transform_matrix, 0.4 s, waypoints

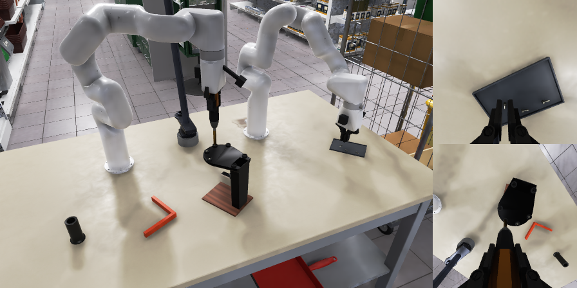R 361 5 375, 0 0 -100, 74 -67 0, 30. L 316 644 53, 0 0 -100, 97 26 0, 9. Camera 1282 -328 856, -78 29 -55, 36 93 -3
right matrix: 0.672 0.740 0.003 0.361 0.740 -0.672 -0.002 0.005 0.001 0.004 -1.000 0.375; gripper: 0.030
left matrix: -0.258 0.966 0.000 0.316 0.966 0.258 -0.003 0.644 -0.003 -0.001 -1.000 0.053; gripper: 0.009

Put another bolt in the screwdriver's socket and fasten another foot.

right matrix: 0.675 0.738 0.006 0.363 0.738 -0.675 0.001 0.004 0.005 0.004 -1.000 0.373; gripper: 0.020
left matrix: -0.261 0.965 -0.001 0.316 0.965 0.261 -0.005 0.644 -0.004 -0.002 -1.000 0.053
